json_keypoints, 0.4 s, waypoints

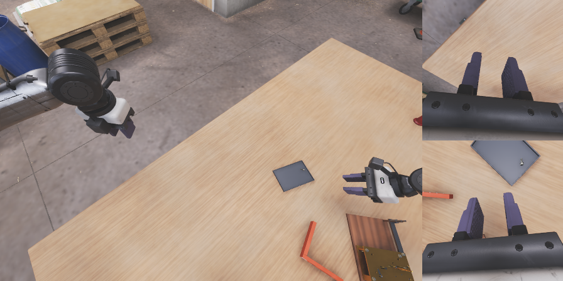R 369 -457 145, 16 57 -81, 96 -29 -1, 32. L 451 250 323, 0 1 -100, -12 -99 -1, 32. Base. Head 2 62. Camera 224 2 703, 47 2 -88, 3 -100 0
{"right": {"points": [349.2, -525.3, 241.3, 344.1, -449.6, 144.8, 393.7, -464.7, 144.3]}, "left": {"points": [450.8, 249.6, 443.4, 448.1, 224.5, 323.2, 454.4, 276.3, 323.6]}, "base": [0.0, 0.0, 0.000], "head": [0.035, 1.083]}

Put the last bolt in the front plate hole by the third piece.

{"right": {"points": [404.2, -503.0, 193.2, 414.3, -401.2, 125.3, 463.1, -419.1, 125.6]}, "left": {"points": [451.0, 249.8, 443.6, 448.3, 224.7, 323.4, 454.6, 276.5, 323.8]}, "base": [0.1, 0.1, 0.000], "head": [0.032, 1.082]}
